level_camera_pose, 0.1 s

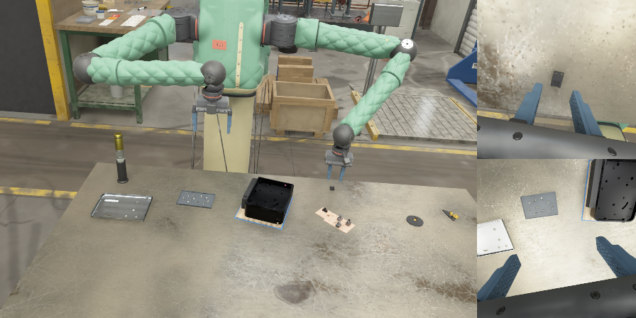R -60 680 1349, 0 100 0, 100 0 -4, 110. L 476 975 1519, 0 100 0, -99 0 13, 41. Base. Camera 1041, 3 51 86, 100 -5 0
R485670587500600500600500496110 L619744630500600500401500513041 B500500500

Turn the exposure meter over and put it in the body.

L619746630500600500401500513033
